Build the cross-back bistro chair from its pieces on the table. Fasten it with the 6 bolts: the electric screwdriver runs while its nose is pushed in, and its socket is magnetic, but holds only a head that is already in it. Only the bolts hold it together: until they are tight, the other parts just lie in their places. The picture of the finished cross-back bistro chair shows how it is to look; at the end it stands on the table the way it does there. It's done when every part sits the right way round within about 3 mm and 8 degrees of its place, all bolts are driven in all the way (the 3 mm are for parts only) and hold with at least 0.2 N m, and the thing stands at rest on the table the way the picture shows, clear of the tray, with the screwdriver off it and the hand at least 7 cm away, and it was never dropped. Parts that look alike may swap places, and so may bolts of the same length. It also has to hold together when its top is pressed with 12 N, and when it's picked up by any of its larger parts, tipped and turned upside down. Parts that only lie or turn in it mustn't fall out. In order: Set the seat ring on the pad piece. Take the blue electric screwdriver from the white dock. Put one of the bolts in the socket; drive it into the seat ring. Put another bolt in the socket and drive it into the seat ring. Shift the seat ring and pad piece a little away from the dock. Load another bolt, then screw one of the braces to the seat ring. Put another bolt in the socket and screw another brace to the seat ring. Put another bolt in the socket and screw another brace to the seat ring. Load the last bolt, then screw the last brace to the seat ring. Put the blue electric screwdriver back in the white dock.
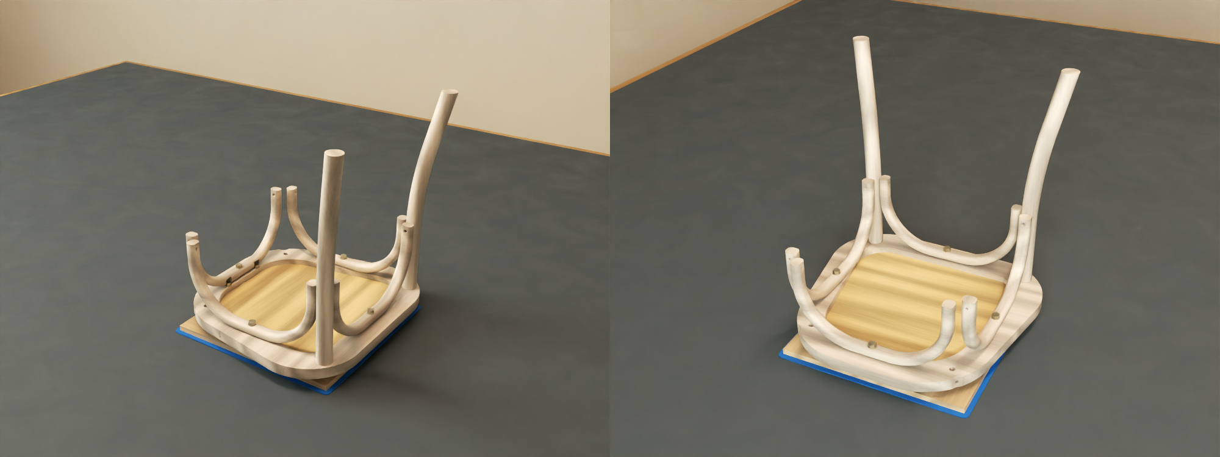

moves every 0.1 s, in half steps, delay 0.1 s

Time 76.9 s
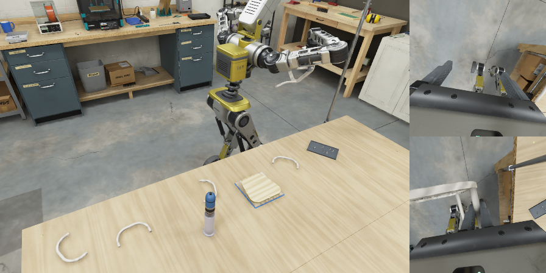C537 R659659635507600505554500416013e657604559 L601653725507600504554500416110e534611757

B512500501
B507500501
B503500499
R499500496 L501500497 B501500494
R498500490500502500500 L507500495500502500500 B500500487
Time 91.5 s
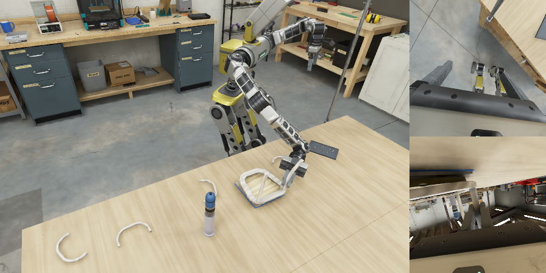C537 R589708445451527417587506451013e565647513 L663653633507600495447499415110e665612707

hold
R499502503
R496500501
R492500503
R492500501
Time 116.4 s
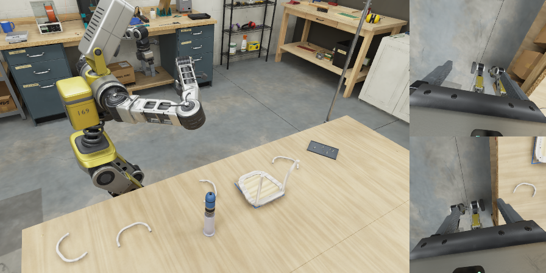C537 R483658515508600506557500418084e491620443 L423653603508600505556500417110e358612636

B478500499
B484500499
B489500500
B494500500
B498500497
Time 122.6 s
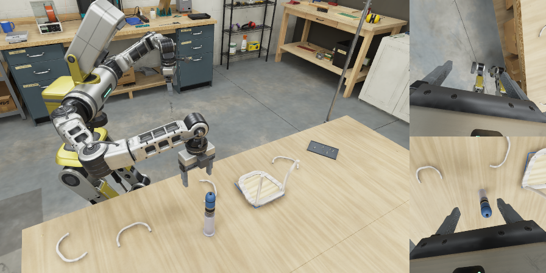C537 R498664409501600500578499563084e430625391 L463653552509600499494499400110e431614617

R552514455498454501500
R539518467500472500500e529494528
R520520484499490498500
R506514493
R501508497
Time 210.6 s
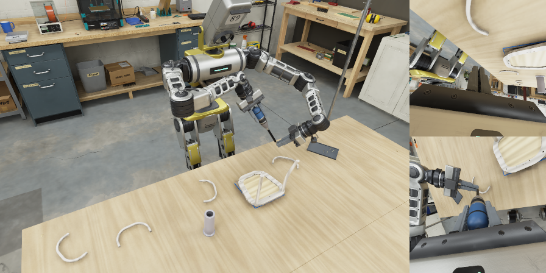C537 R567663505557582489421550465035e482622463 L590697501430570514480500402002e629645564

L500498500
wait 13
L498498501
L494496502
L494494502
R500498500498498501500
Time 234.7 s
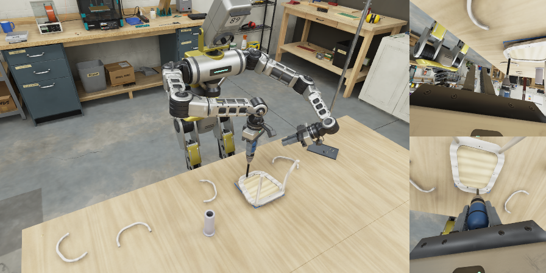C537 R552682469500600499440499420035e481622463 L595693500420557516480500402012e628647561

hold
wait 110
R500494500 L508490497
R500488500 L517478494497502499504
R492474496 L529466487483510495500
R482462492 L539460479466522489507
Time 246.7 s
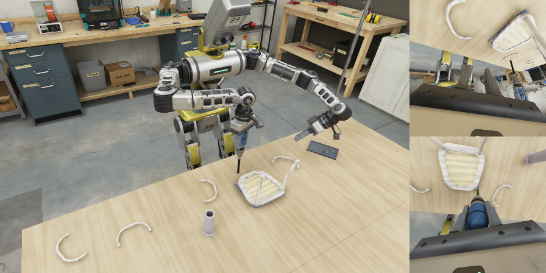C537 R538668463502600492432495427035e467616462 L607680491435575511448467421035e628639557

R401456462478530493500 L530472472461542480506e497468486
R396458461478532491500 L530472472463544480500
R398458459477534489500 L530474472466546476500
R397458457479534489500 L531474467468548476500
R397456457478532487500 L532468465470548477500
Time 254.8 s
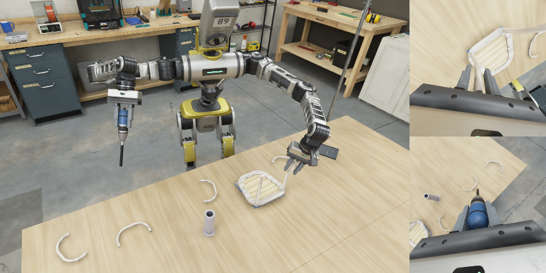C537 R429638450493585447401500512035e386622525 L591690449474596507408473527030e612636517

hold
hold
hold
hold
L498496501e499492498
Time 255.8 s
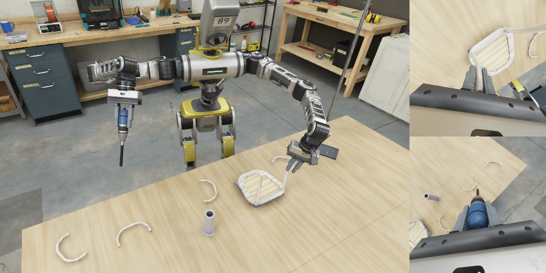C537 R429638450493585447401500513035e386621525 L591689449475597507407474528014e612634517

L503482501
hold
hold
L500498500501500504500
hold
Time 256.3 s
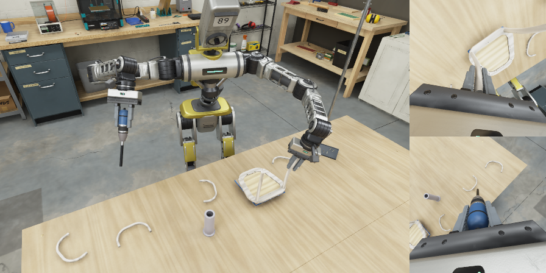C537 R429638450493585447401500512035e386621525 L591686449475597507407474528014e613633517

hold
hold
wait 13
L498496501
L500484500
L495472504499504503500
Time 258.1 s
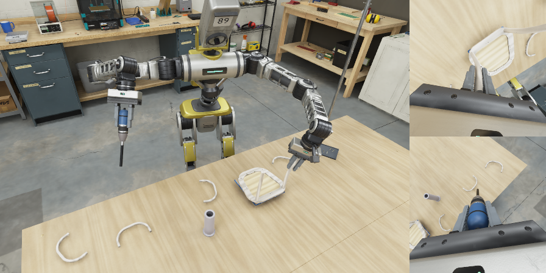C537 R429638450493585447401500512035e386621525 L591686449475596507408473527014e612633517

L475468520499518503500
L453474541501530502500
L443494549501532502500
L448514545501530504500
L467524527501518504500e503508503
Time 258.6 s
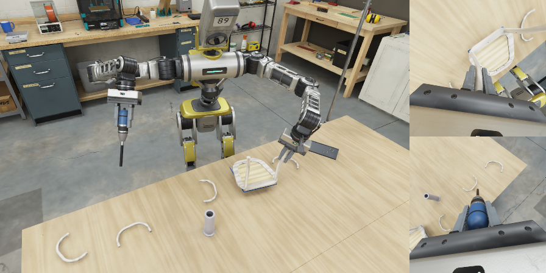C537 R429638450493585447401500512035e386621525 L581681457477597512415474546014e615632519

L488520509
L498510501501500502500
hold
L501500502
L501500502503500501500
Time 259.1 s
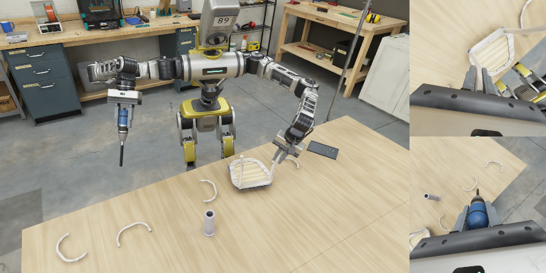C537 R429638450493585447401500512035e386621525 L578685459477596513418473551014e615633520

hold
hold
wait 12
L500500500
L500506500500500500500
L500512500
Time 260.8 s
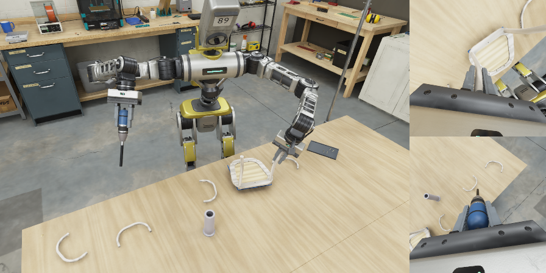C537 R429638450493585447401500512035e386621525 L579685459477596514418473551014e615633519

L500514500500500500500
L501512502
L501510502
L501506502
L500504500
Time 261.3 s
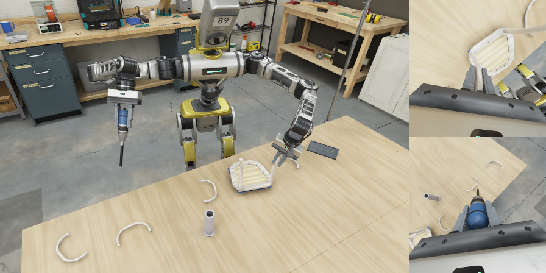C537 R429638450493585447401500512035e386621525 L579689459478597513418475551014e615635520

L500502500
L500502500
L500502500
L500502500
hold
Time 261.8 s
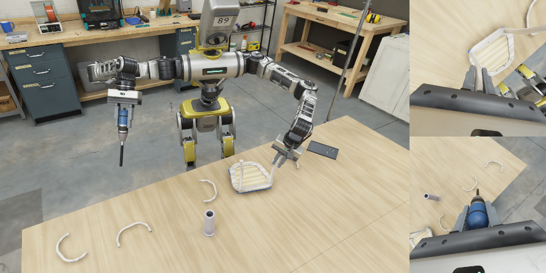C537 R429638450493585447401500512035e386621525 L579690459478597513418475551014e615635520

hold
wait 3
L499500503500500500521
hold
L501500502
hold
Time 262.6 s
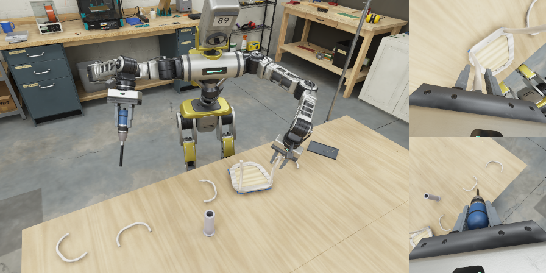C537 R429638450493585447401500512035e386621525 L579690459479597513418475551035e615635520

hold
L502494499
L504484499
L507466495
L510448492
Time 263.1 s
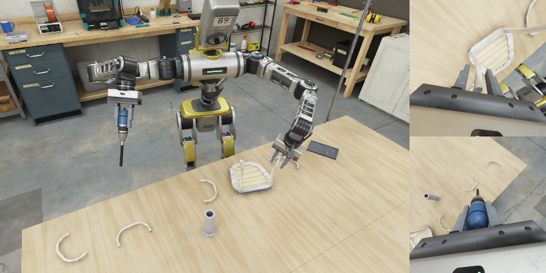C537 R429638450493585447401500512035e386621525 L579689459478597513418475551035e615635520

L514438491
L514440491
L511452494
L507468495
L504484499
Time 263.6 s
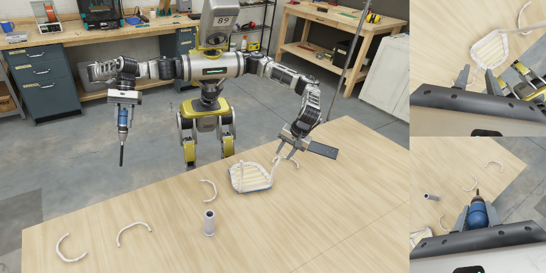C537 R429638450493585447401500512035e386621525 L582675457478597513418475551035e615629518

L502494499
hold
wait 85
L503498501
L505494502
L511486507
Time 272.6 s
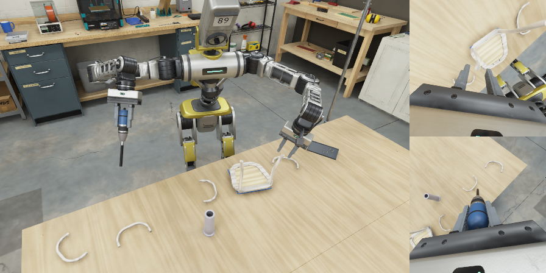C537 R429638450493585447401500512035e386621525 L583673456478597513418475551035e615628518

L521478510500500500494
L535474515e520482518
Re501504497 L547474519500500500490
L565482525e531490533
L581498530500500500491
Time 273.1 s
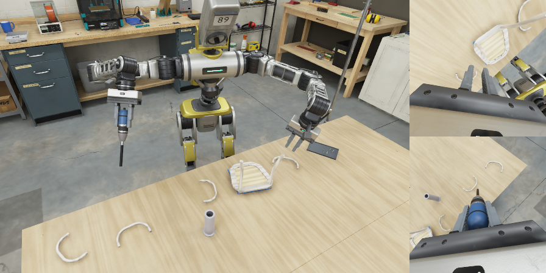C537 R429638450493585447401500513035e386621525 L590667459478597513418475551019e618625522

L581518528
L567546525
L549564518
L537574514
L528564511
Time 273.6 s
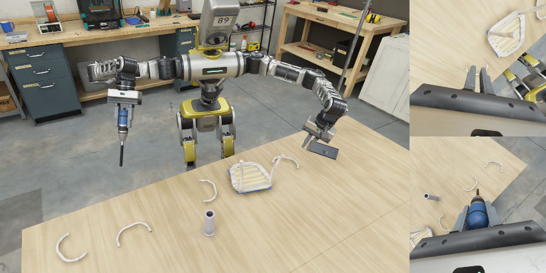C537 R429638450493585447401500512035e386621525 L609675466478597513418475551010e626628531

L518544508
L510524505
hold
hold
hold
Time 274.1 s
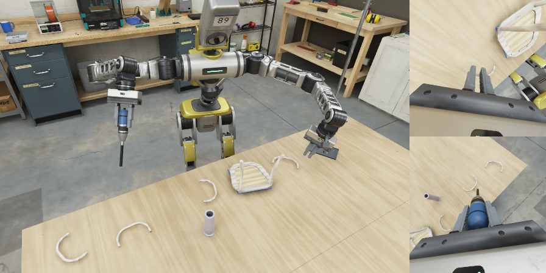C537 R429638450493585447401500512035e386621525 L613685468478597513418475551010e627632533

hold
hold
R504498499 L503500501 B500500506
R516498492500496500500 L513500512500496500500 B500500520
R537498478500492500500 L531500531500490500500 B500500537
R555496471500488500500 L543502546500488500500 B500500552
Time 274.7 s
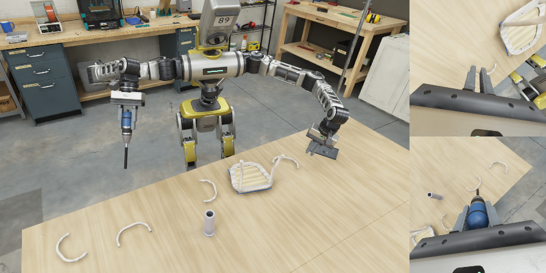C537 R436639445496585447400500507035e387621521 L619685474478597511415475546010e629632537

R558496472498488501500 L542502551500488500500 B500500560
R546498481498490501500 L530500542500490500500e518490544 B500500560
R523498494 L512498521 B500500553
R492496503500500500500 L495498493500502500500 B500500540
R463496509499506498500 L481498466500508500500 B500500523
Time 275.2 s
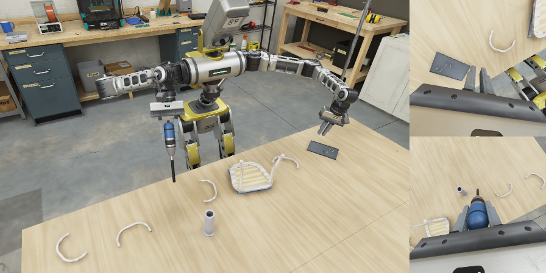C537 R476638430511585448402499478035e408619489 L642685510476597504405475520010e637631575

R440500516499512498500 L470500447500512500500
R434498518500514500500 L468498441500512500500
R450498514500510500500 L475500454500510500500
R476498509 L487500477
R491498503498502501500 L497500492500502500500
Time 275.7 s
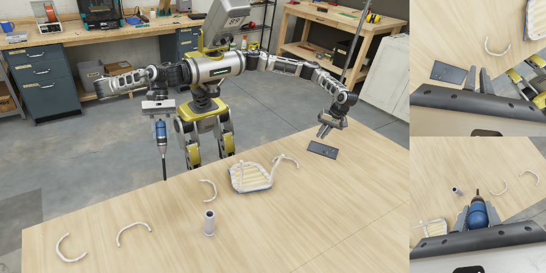C537 R465638433508585447401500485035e404622493 L637685501476597506407475526010e634632568

L499500498
hold
hold
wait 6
L503502501
L511510507
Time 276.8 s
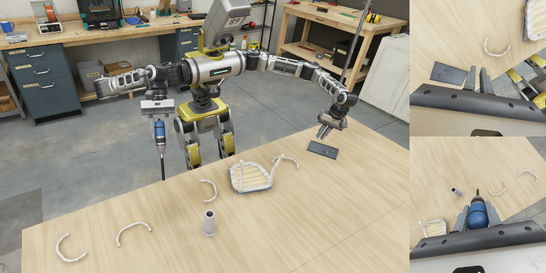C537 R465638433508584447401500485035e404622494 L637685500476597506407475527010e634632567

L521520516499500498500
L538538529498500494500
L552554536494502489500
L563564543492502484500
L567564544491502480500
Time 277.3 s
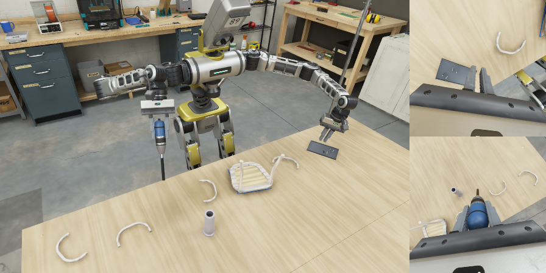C537 R465638433508584447401500485035e404622494 L646695507481598504406481528010e635635572

L571568542491502480500
L568572539491502482500
L559572532494502485500
L544564522496502489500
L524544513e498508501
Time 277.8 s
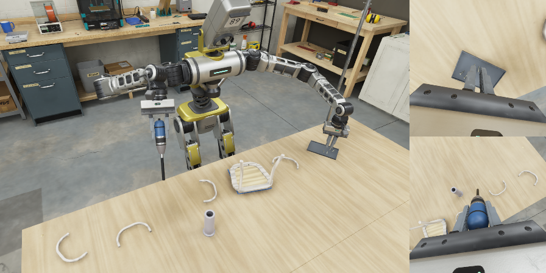C537 R465638433508584447401500485035e404622494 L664713517497600497405498530010e636640582

L506524504
hold
L498504501
hold
hold
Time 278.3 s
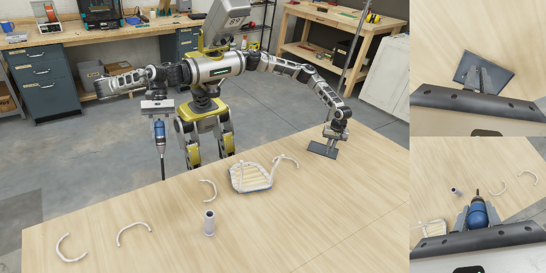C537 R465638433508584447401500485035e404623494 L665718518499600497405500531010e635641582

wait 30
L501504504500506500500
L503508509500514500505
L506516517500522500500
L509520520500524500500
L510522516500516500497
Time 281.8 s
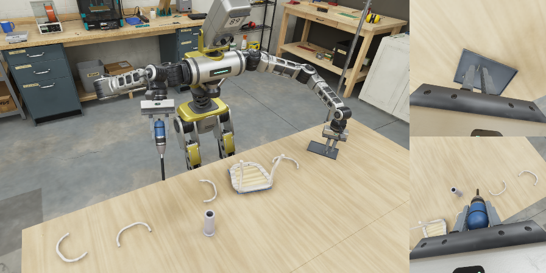C537 R465638433508584447401500485035e404623494 L666720520499600497408500540015e635642582

L505522509
L501516504
L500508500
hold
hold
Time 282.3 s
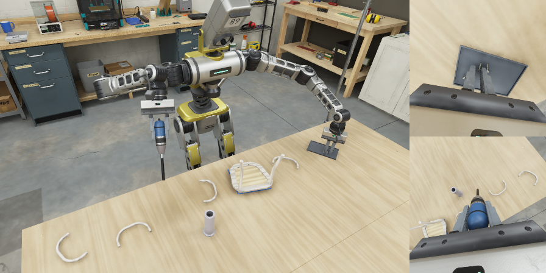C537 R465638433508584447401500485035e404623494 L667725522498600497411500546012e635644583

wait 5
L498500501498500501497
hold
L501500502500500500497
hold
hold
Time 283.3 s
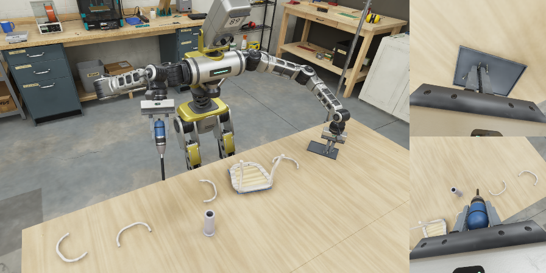C537 R465638433508584447401500485035e404623494 L667725522498600496411500546006e635644583

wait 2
L501500497
L501498497
L503498497
L502498495
L502500493
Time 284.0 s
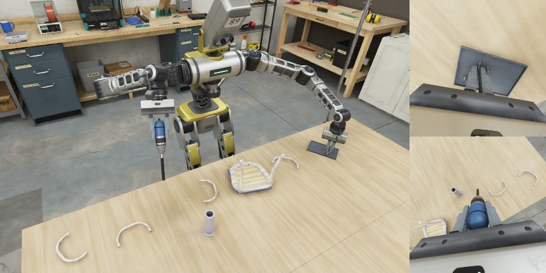C537 R465638433508584447401500485035e404623494 L667725522498600497411500546006e635644582

L502500495
L501500497
L499500498500500500507
hold
hold
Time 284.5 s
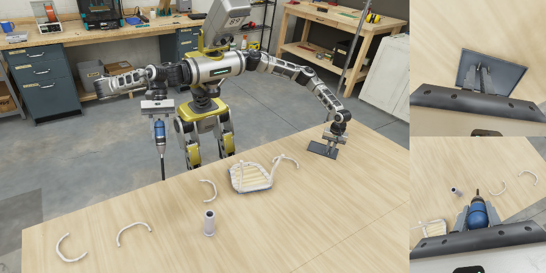C537 R465638433508584447401500485035e404623494 L667725521498600497411500546013e635644581

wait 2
L501496502
L501492502
L499484496
L496478489
L491480482
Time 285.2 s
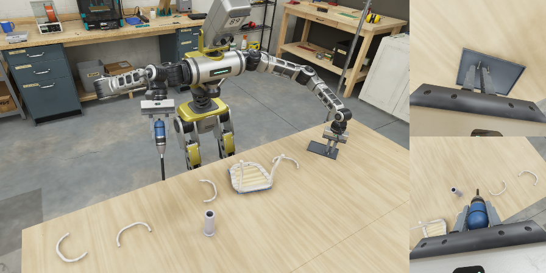C537 R465638433508584447401500485035e404623494 L667722520498600497411500546013e635643582

L487486481
L491490486
L495494493
L499498496
hold
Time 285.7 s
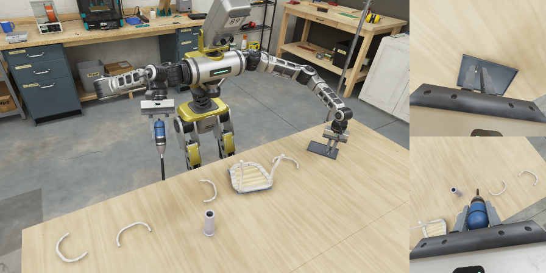C537 R465638433508584447401500485035e404623494 L665719517498600497411500546013e635642580

L500500500
hold
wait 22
L500502500500502500500
L498506501500504500497
L498514501500506500509
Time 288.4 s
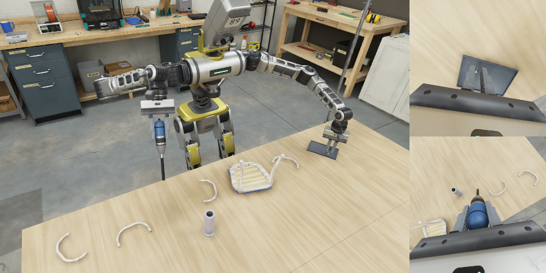C537 R465638433508584447401500485035e404623494 L665719517498600497412500547013e635643580

L498524501500508500500
L498526501500508500497
L500520500
L503512501
L503508501
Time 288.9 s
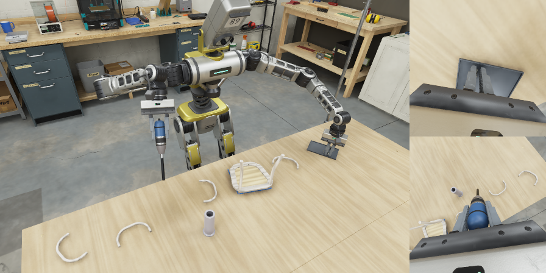C537 R465638433508584447401500485035e404623494 L665725517498600497414500552009e634645578

hold
hold
L501504502500500500497
hold
hold
hold
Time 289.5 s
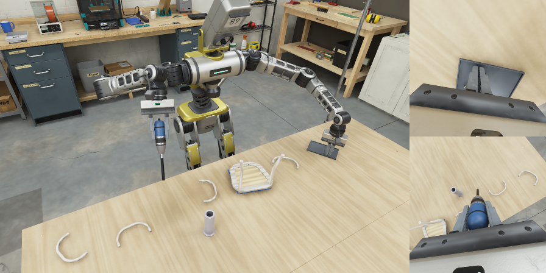C537 R465638433508584447401500485035e404623494 L665725517498600497414500551002e634645578

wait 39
R501496502 L501502502
R503486508 L500490500
R509478518 L494474500500496500500
R537486536502498499500 L469460497498480507500
R567500550506498498500 L442458492499462513500e508476523
